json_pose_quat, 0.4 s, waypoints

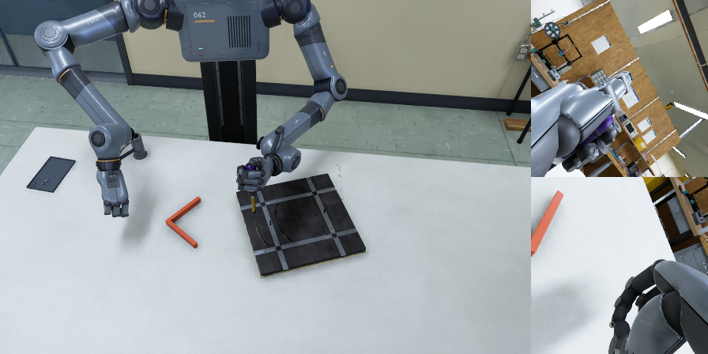R 576 -327 87, 2 -28 -96, 94 34 -8, 0, tips 17 40 107, 24 50 109, 6 44 68, -13 41 60. L 610 4 268, 15 -96 25, -96 -20 -20, 0, tips 69 -94 79, 25 -46 84, 6 -35 71, -13 -37 71. Base. Camera 1411 43 1087, -69 5 -73, 7 100 0
{"right": {"position": [0.576, -0.327, 0.087], "rotation": [0.089, 0.565, 0.813, -0.110], "gripper": 0.000, "thumb": [0.017, 0.040, 0.107], "index": [0.024, 0.050, 0.109], "middle": [0.006, 0.044, 0.068], "ring": [-0.013, 0.041, 0.060]}, "left": {"position": [0.610, 0.004, 0.268], "rotation": [0.450, 0.420, -0.445, 0.651], "gripper": 0.000, "thumb": [0.069, -0.094, 0.079], "index": [0.025, -0.046, 0.084], "middle": [0.006, -0.035, 0.071], "ring": [-0.013, -0.037, 0.071]}, "base": [0.000, 0.000, 0.000]}

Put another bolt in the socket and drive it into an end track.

{"right": {"position": [0.558, -0.313, 0.093], "rotation": [-0.067, 0.695, 0.709, -0.102], "thumb": [0.019, 0.043, 0.105], "index": [0.024, 0.046, 0.107]}, "left": {"position": [0.585, -0.019, 0.278], "rotation": [0.465, 0.406, -0.455, 0.642], "thumb": [0.067, -0.095, 0.079], "index": [0.025, -0.046, 0.082], "middle": [0.006, -0.036, 0.068], "ring": [-0.013, -0.038, 0.068]}}
